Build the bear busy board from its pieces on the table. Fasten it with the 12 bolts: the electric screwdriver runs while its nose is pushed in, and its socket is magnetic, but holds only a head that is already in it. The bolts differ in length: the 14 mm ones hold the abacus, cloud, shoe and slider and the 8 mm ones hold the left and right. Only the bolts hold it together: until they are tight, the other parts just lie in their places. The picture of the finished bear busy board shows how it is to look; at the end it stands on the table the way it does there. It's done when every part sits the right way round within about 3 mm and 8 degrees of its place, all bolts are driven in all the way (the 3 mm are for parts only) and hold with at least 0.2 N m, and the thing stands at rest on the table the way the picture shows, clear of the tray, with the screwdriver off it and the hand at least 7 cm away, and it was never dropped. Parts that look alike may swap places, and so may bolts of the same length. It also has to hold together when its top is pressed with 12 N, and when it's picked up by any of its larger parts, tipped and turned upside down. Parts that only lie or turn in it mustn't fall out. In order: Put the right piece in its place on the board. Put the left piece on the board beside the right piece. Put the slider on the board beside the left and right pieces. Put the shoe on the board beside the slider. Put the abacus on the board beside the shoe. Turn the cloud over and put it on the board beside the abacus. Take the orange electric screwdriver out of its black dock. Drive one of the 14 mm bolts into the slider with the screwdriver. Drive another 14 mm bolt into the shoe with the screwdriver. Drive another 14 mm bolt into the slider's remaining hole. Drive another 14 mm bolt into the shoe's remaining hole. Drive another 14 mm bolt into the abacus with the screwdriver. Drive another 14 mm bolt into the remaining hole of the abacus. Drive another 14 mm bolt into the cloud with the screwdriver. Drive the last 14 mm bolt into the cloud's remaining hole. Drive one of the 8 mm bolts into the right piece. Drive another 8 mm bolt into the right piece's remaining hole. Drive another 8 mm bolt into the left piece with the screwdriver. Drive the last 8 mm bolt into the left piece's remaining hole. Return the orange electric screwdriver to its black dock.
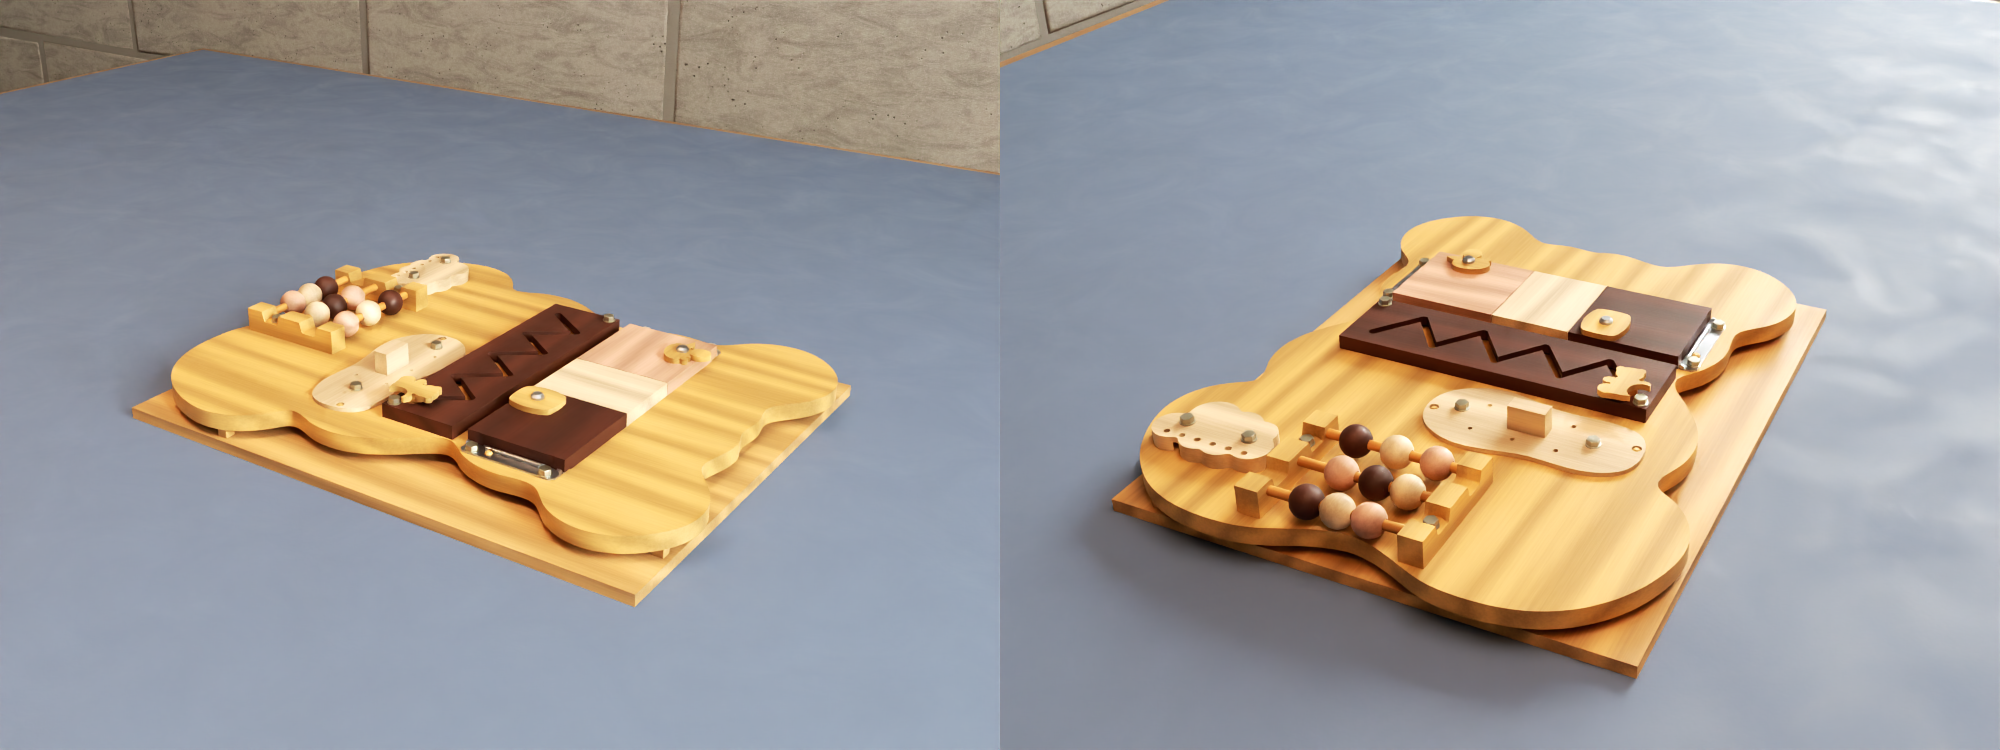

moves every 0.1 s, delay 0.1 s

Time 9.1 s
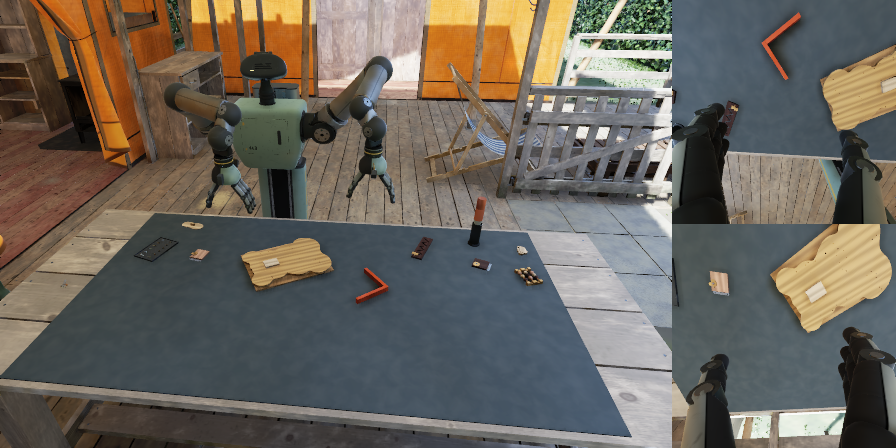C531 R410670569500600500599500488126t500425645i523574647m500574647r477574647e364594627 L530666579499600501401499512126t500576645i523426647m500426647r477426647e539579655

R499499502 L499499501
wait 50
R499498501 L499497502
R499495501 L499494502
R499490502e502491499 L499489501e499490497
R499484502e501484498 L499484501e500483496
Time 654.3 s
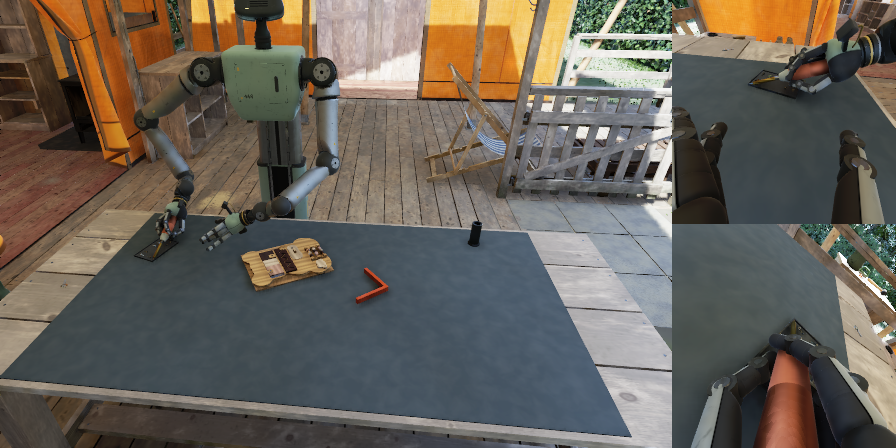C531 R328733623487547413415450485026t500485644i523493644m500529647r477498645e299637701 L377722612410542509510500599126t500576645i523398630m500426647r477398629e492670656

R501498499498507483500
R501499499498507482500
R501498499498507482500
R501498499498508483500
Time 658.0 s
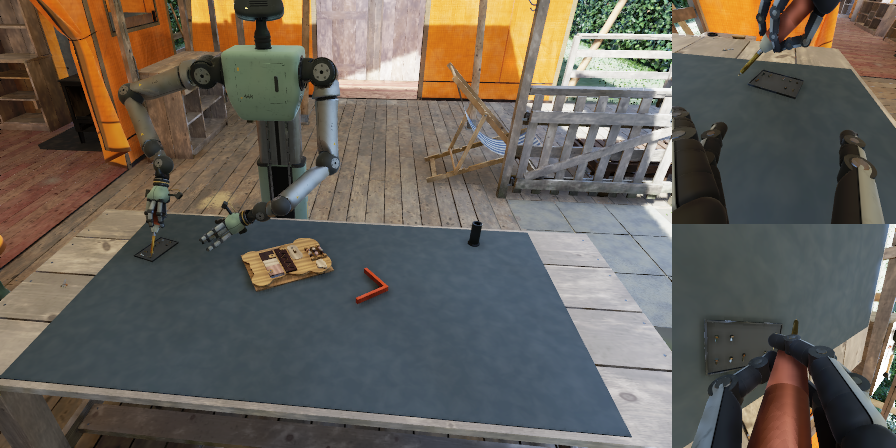C531 R323711610491584446504446416027t500486644i523493644m500530646r477498645e288613704 L377722612410542509510500599126t500576645i523398630m500426647r477398629e492669656

R497485484518463520500
R496486484518462518500i500500499
R496486484518461516500
R497485484519460513500
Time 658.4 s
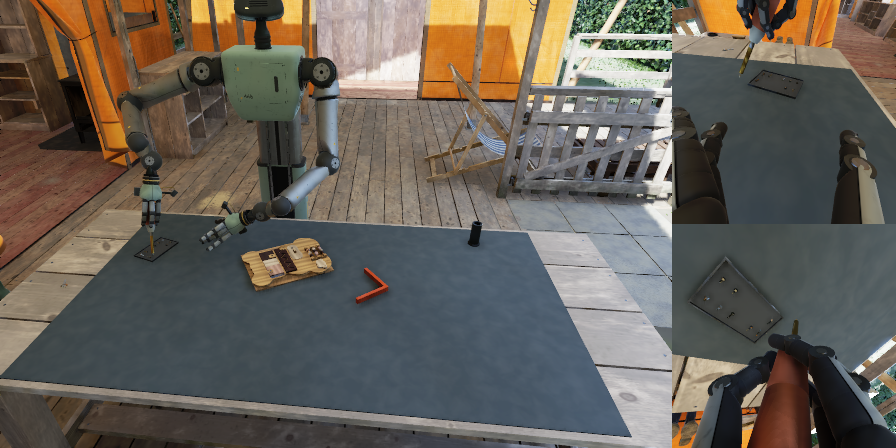C531 R321706603491593465564478426027t500486644i523492643m500530646r477498645e291620691 L377722612410542509510500599126t500576645i523398630m500426647r477398629e492669656

R498484484519459511500i500500501
R498484484518460508500i500501501e512499452
R499485484516461506500e509484452
R499487487513468504500e507479459
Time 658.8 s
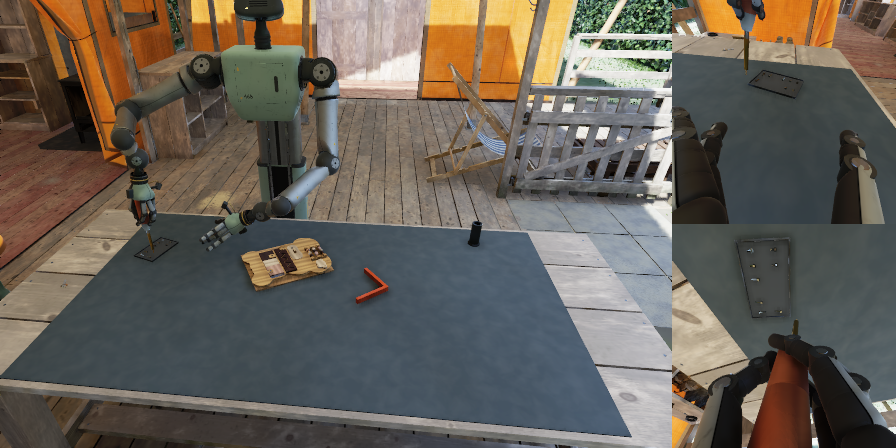C531 R319700596493599486597503476027t500486644i523493644m500530646r477498645e295619672 L377722612410542509510500599126t500576645i523398630m500426647r477398629e492670657

R499490491510478502500e506481469
R500493496506488501500
R500496499502495500500
hold
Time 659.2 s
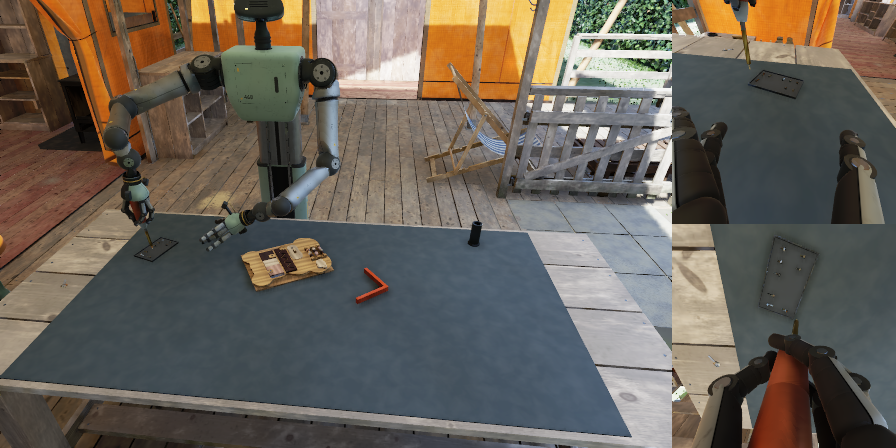C531 R318698594494600495600506499027t500486644i523493644m500530646r477498645e297614664 L377722612410542509510500599126t500576645i523398630m500426647r477398629e493670657

hold
R502498501
hold
hold
